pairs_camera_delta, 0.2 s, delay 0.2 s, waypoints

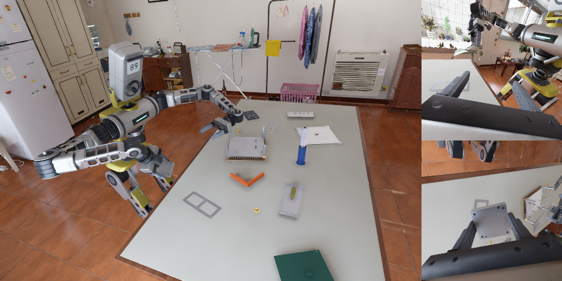R -205 124 1074, 42 47 77, 16 -88 45, 67. L -14 -36 1286, -80 49 -36, -56 -38 74, 93. Base. Camera 873, -9 -85 -52

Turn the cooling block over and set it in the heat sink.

R: position x=+16 y=-77 z=+47 rotation rx=+20.1 ry=+11.7 rz=-4.9 grip=-12 | L: position x=+2 y=+6 z=-6 rotation rx=-4.3 ry=-3.5 rz=+6.6 grip=+3
